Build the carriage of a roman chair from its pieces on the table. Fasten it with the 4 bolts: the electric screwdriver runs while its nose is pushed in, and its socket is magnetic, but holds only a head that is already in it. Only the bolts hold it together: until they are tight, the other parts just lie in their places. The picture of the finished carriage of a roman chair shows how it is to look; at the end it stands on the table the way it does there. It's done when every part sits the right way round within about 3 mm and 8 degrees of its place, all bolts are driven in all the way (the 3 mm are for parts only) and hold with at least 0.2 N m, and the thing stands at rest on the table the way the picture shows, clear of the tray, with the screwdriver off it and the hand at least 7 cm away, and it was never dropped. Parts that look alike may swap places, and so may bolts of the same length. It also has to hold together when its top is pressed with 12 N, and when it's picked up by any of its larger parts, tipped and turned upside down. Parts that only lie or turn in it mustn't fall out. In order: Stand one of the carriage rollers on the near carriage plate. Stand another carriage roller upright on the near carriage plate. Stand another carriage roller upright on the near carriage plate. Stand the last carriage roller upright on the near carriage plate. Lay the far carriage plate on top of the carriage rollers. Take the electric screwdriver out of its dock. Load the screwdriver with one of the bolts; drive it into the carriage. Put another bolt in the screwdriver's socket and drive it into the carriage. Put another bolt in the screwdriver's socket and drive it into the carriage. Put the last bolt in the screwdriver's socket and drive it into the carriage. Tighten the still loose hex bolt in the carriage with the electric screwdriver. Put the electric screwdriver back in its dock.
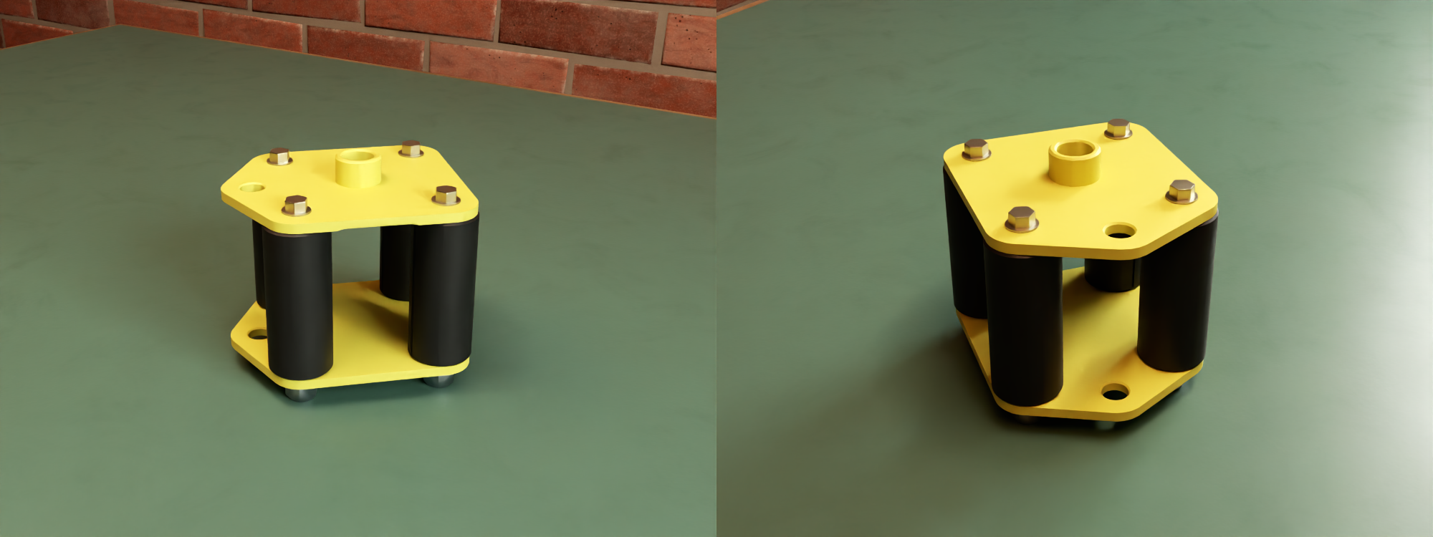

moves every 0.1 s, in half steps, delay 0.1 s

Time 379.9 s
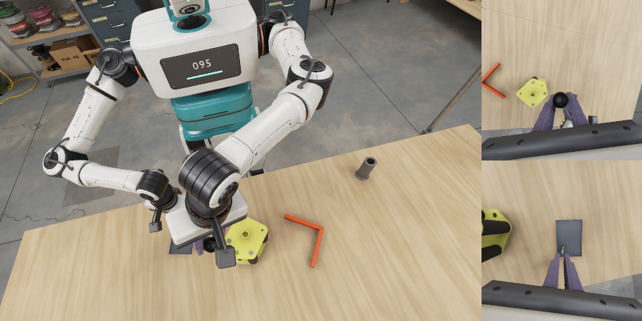C556 R435691316501600501402500520012e365627340 L470633281477597492414476454030e528584346

R497524500
R497536500
R496536501
R499530501
R499524501
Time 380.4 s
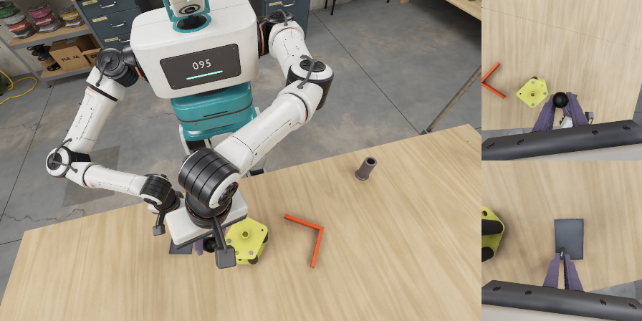C556 R435699317501600501402500520012e365630342 L470633281477597492414476454030e528584346

R499518499
R499508493
R499504493
R500506494
R500508497
